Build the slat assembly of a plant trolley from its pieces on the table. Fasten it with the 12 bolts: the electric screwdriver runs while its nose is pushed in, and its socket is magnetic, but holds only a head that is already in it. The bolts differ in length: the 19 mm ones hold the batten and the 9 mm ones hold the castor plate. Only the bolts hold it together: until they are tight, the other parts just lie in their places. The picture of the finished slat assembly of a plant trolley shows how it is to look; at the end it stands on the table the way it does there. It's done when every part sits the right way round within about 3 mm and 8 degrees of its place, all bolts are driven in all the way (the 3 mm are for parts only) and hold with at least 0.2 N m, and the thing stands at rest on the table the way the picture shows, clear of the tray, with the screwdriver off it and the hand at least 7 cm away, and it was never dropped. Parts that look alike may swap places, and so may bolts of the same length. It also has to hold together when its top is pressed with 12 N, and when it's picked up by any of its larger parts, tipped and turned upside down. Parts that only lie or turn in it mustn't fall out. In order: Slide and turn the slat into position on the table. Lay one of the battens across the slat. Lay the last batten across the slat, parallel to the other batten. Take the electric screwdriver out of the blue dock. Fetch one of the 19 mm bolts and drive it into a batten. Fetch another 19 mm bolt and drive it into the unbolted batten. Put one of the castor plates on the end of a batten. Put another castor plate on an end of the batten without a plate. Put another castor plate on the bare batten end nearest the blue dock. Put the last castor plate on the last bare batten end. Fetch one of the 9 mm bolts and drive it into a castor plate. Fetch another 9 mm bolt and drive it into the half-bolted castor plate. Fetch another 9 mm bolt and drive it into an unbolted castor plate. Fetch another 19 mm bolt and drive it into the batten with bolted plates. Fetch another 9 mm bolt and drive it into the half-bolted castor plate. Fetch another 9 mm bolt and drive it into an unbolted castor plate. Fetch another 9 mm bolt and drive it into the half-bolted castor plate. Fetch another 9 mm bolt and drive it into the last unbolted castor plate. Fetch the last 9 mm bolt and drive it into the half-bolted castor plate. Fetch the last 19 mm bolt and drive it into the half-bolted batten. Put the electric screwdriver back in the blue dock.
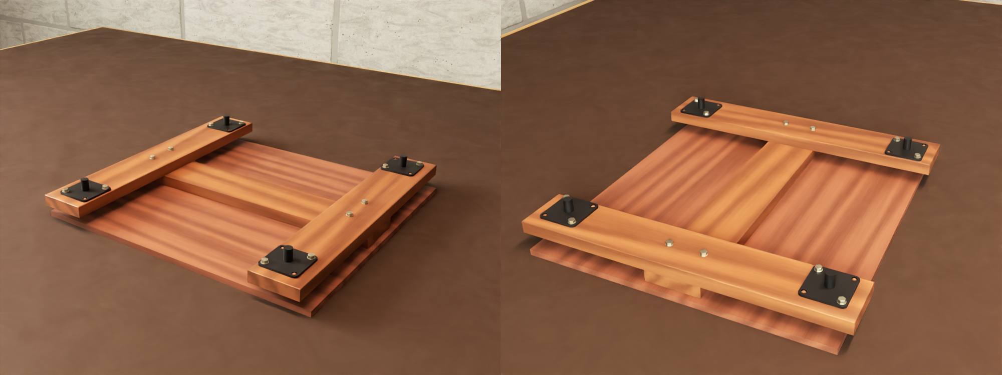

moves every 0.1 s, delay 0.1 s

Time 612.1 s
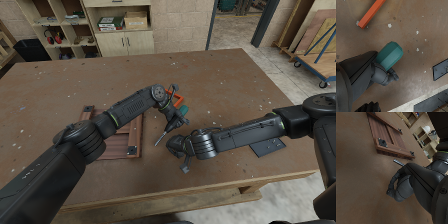C549 R506642318500600499426501568000t515534590i516545591m505537556r492535550l482534545e593569304 L523634347578531445504410456000t513461597i518480593m506466563r492468562l481469560e446587299

hold
R499499499
hold
Li503516483
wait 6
R498499499
R493494498e493495506
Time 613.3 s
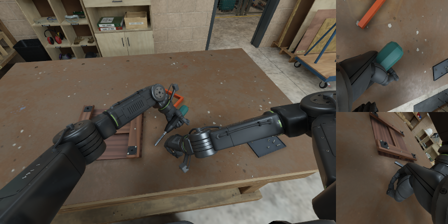C549 R505642318500600499424501566000t515534590i516545591m505537556r492535550l482534545e593568305 L523634347578531445504410456000t513461597i519481592m506466563r492468562l481469560e446587299

R485488497
R474482497 Li503515484
R464478498500499500500
R457480504
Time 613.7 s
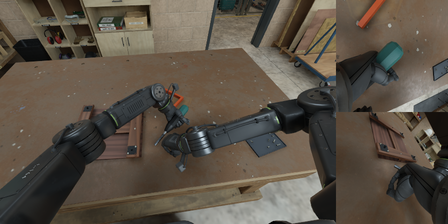C549 R502639318500600499425501566000t515534590i516545591m505537556r492535550l482534545e589566307 L523634347578531445504410456000t513461597i519481591m506466563r492468562l481469560e445587299

R453485511e456493519
R453491518
R454495522
R461498521 Li503515485
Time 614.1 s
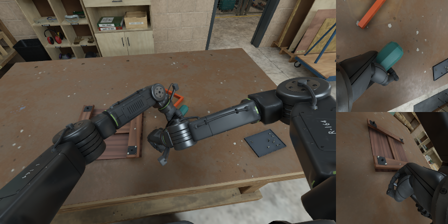C549 R488635321501600499424501565000t515534590i516545591m505537556r492535550l482534545e577565313 L523634347578531445504410456000t513461597i519481591m506466563r492468562l481469560e446587299

R469499517
R480500511
Li504517482
hold
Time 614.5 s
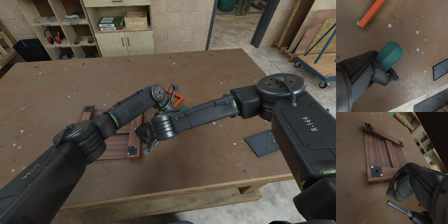C549 R478635327501600499424501565000t515534590i516545591m505537556r492535550l482534545e567565316 L523634347578531445504410456000t513461597i518480593m506466563r492468562l481469560e446587299

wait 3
Li503516483
hold
hold
Lt508485494
hold
hold
R504503496 Lt508485493
R510508492 Lt508484493
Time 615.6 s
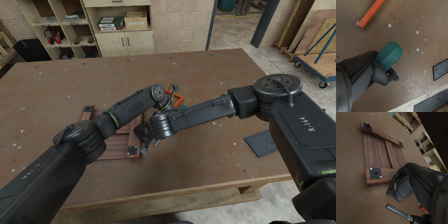C549 R477635328500600499424501565000t515534590i516545591m505537556r492535550l482534545e566565316 L523634347578531445504410456000t513461597i519481592m506466563r492468562l481469560e446587299

R517514487
R522518485e516511495 Li503515484
R521517487
R518511493
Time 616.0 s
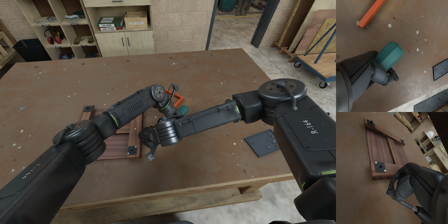C549 R482639324500600499424501565000t515534590i516545591m505537556r492535550l482534545e570567315 L523634347578531445504410456000t513461597i519481592m506466563r492468562l481469560e446587299

R511505497
Li503515485
R502499499
hold
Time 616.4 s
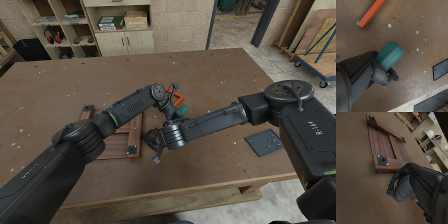C549 R485640323500600499424501565000t515534590i516545591m505537556r492535550l482534545e573568314 L523633347578531445504410456000t513461597i518480592m506466563r492468562l481469560e445586299

Li504517483
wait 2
Rt501505498i501496498m500500501r500500501l500499501 Li504517481
R501500501t502509495i502492495r499500500 Lt508485493
R502500502500501499500t502511494i502490494m500500499r500500499l500500499 Li503517482
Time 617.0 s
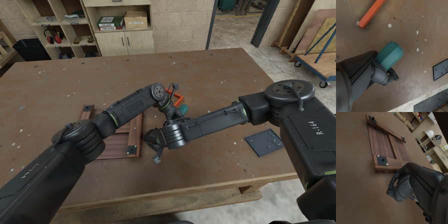C549 R486640323500600499424501565000t515534590i516545591m505537556r492535550l482534545e574568313 L523633347578531445504410456000t513461597i519480593m506466563r492468562l481469560e445586299

R503499502m500500498r500501498 Li503515485
R503499502501500499500t501511493
R503499502503500498500i502489493m500501498r500501498l500501499 Li503516483
R502499502505500496500l500501499
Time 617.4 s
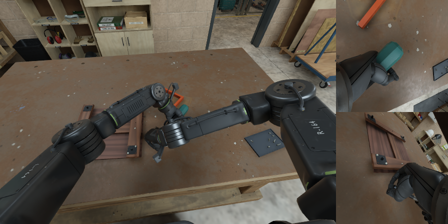C549 R486640324501600499424501565000t515534590i516544591m505537555r492536549l482534544e574567313 L523633347578531445504410456000t513461597i518480593m506466563r492468562l481469560e445586299

R501498502509500493500
R501498502510500492500m500500499
R502498502508500493500
R502498503506500495500
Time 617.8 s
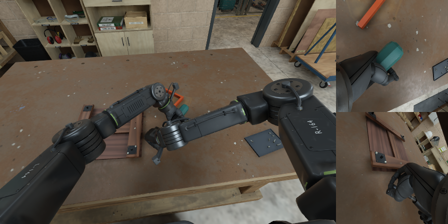C549 R487640325506600506424501565000t516534590i517544591m505538553r492536547l482535543e572567314 L523633347577531445504411456000t514461597i519481592m506466563r492468562l481469560e446586299

R503498503
R504498503
R504498503t500512492i501490494 Li503515484
R504498504
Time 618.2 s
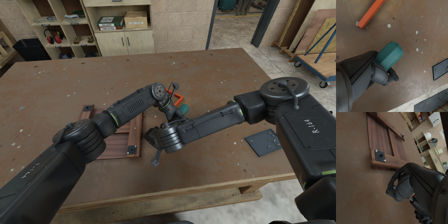C549 R488639326510599511424501565000t517534591i517544591m505538553r492536547l482535543e571567315 L524633347577531445504411456000t514461597i519481592m506466563r492468562l481469560e446586299

R503500503 L498500498
hold
hold
Li503515485
